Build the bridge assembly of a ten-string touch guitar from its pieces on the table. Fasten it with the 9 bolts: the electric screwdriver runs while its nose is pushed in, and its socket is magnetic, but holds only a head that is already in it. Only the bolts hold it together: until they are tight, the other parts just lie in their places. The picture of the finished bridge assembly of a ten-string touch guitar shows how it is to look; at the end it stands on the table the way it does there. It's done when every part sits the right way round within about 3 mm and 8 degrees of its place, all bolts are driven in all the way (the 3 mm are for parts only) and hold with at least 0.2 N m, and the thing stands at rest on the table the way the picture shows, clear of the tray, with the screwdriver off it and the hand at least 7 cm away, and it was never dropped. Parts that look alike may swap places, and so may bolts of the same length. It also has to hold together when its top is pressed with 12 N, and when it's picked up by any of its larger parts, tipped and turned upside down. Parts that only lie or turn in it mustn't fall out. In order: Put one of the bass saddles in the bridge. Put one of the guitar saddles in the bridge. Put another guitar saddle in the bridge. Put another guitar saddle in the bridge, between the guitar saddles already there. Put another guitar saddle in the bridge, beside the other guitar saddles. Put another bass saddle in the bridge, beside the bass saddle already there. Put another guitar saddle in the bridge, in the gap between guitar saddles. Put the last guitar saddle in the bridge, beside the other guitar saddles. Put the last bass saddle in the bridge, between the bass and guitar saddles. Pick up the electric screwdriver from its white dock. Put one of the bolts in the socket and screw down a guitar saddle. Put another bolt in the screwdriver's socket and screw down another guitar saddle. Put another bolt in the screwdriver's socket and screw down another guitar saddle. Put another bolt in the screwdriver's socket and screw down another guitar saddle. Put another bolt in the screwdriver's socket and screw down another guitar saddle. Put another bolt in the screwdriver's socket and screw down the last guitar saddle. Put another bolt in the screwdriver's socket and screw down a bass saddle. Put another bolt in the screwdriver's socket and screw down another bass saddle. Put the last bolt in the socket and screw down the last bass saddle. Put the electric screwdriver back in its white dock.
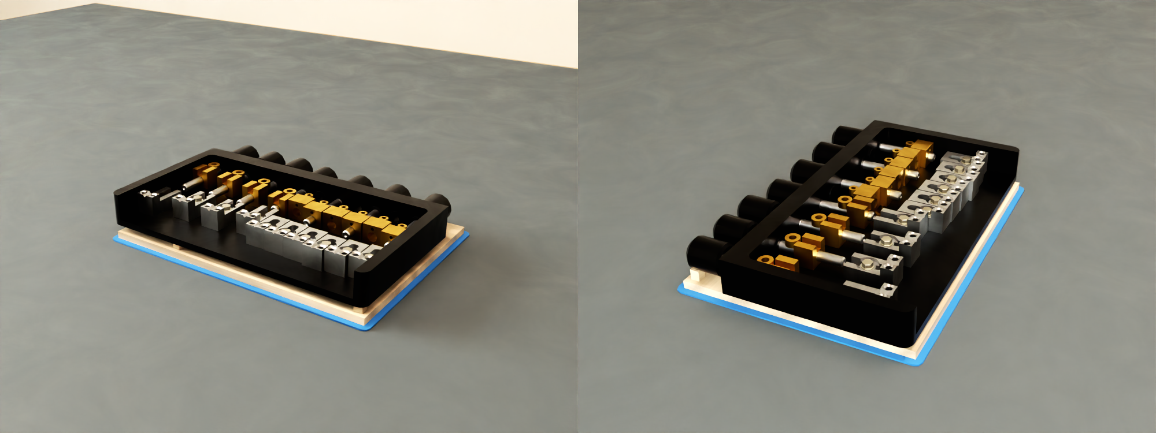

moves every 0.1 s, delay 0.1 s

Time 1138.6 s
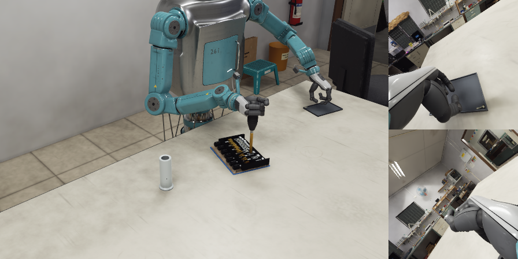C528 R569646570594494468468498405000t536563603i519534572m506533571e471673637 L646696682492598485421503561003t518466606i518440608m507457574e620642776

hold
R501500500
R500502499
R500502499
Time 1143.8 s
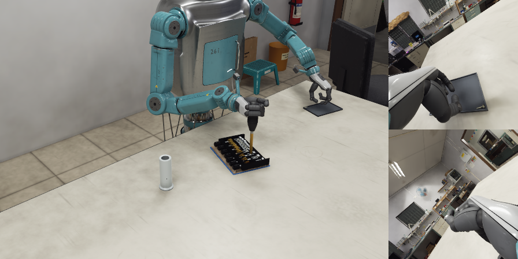C528 R569647570594493468468498405000t536563603i519535572m505534571e472674640 L646696682492598485421503561003t518466606i518440608m507457574e620642776

hold
hold
hold
hold
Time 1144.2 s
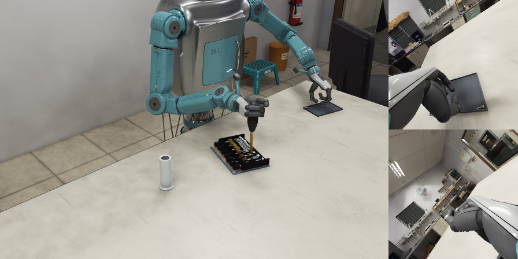C528 R569647570595494468468498405000t536563603i519535572m506534571e472674640 L646696682492598485421503561003t518466606i518440608m507457574e620642776

Ri502510484
R499501499
R499499499
R499498499
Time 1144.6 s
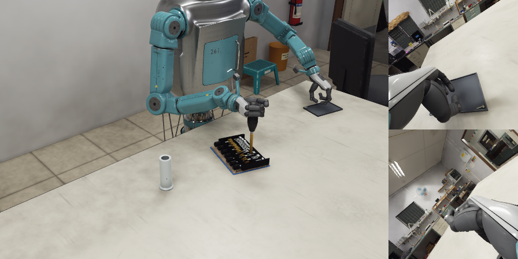C528 R569647570595494468468498405000t536563603i519535572m506534571e472674640 L646696682492598485421503561003t518466606i518440608m507457574e620642776

hold
R500499500m500510486
hold
hold
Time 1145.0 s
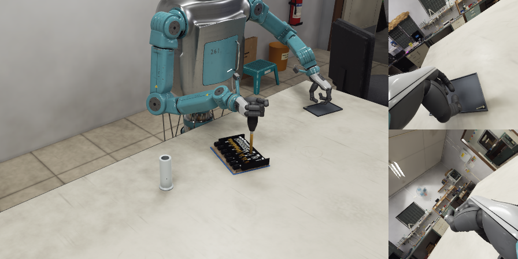C528 R569647570594493468468498405000t536563603i519535572m506534571e472674640 L646696682492598485421503561003t518466606i518440608m507457574e620642776

hold
R500500500
R500502500
R501504500m499510485
R501505500
R500505499
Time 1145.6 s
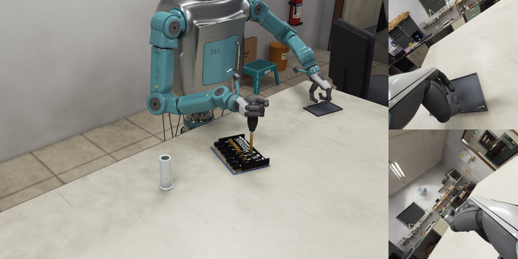C528 R569647570594493468468498405000t536563603i519535572m505533571e472674641 L646696682492598485421503561003t518466606i518440608m507457574e620642776

R500504499i503510484
hold
Rm500511486
hold
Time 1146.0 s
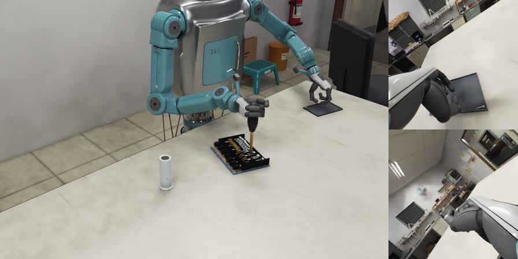C528 R570648570595494468468498405000t536563603i520534572m505533571e472674641 L646696682492598485421503561003t518466606i518440608m507457574e620642776

hold
R500504500i502510484
hold
hold
